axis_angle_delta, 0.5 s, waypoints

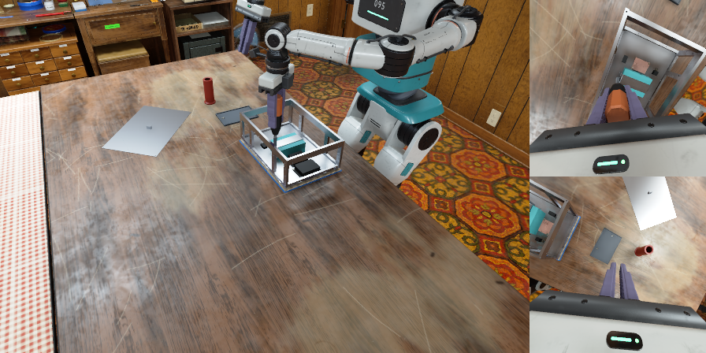R 496 -300 999, 31 1 -95, 33 -94 10, 10. L 564 84 919, 1 1 -100, -85 -53 -1, 34. Base. Camera 1041 936 1522, -35 -68 -65, -89 46 0

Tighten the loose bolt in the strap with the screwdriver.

right position: 0.0 0.0 0.0; gripper: 1.0
left position: 0.0 0.0 -0.8; rotation: -0.36 0.93 0.01 0.5; gripper: 2.4
base: 0.0 0.0 0.0
